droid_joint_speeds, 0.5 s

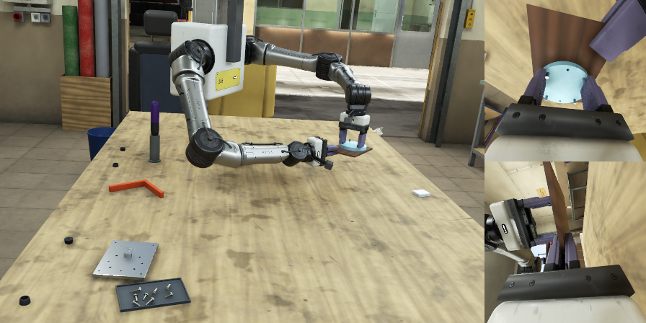R joints 37 38 -64 100 13 4 126, 551 -54 126, 57 82 -1, 0 -1 -100, 6. L joints 86 9 -98 68 90 -80 139, 603 -2 152, 0 -1 -100, -98 19 0, 61. Torso joints 309. Base. Camera 998 -1805 633, -40 87 -31, 90 43 6

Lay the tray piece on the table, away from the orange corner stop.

[0.01, 0.01, -0.01, 0.00, 0.00, 0.00, 0.00, 0.73, 0.00, 0.00, 0.00, 0.00, 0.00, 0.00, 0.00, 0.46, 0.000, 0.000, 0.000, 0.000]
